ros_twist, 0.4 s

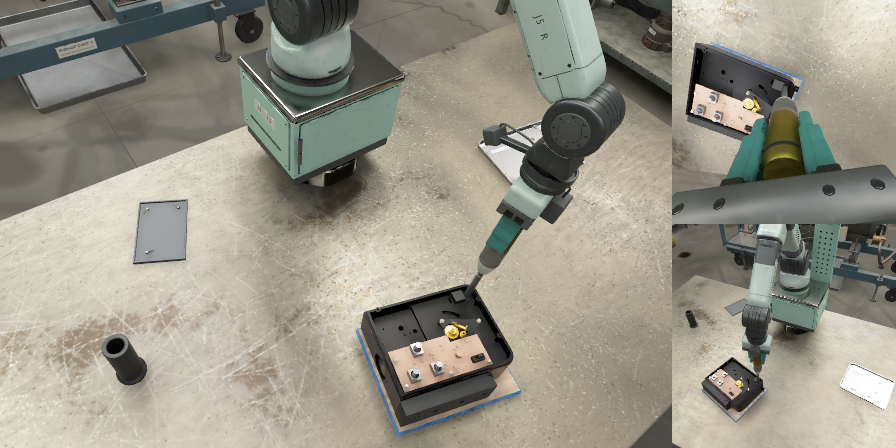R 471 10 236, -2 -9 -100, -26 96 -8, 33. Camera 662 -489 829, -46 40 -80, 57 82 8

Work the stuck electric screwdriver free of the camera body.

twist: {linear: {x: -0.006, y: 0.011, z: 0.002}, angular: {x: -0.07, y: -0.05, z: 0.01}}
gripper: {position: 0.000}
